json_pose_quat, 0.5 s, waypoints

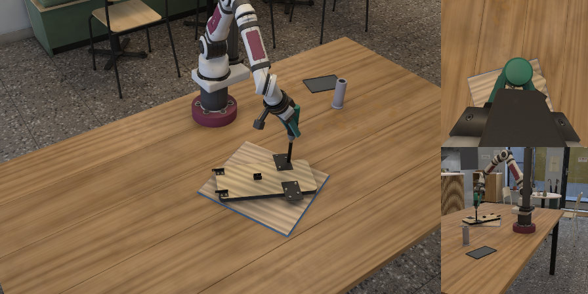R 388 34 165, -2 50 -87, 100 3 0, 30. Camera 1183 -754 1045, -63 42 -65, 55 83 0
{"arm": {"position": [0.388, 0.034, 0.165], "rotation": [0.186, -0.671, -0.695, -0.180], "gripper": 0.030}}

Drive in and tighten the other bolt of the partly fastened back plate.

{"arm": {"position": [0.392, 0.002, 0.192], "rotation": [0.187, -0.669, -0.697, -0.179], "gripper": 0.000}}
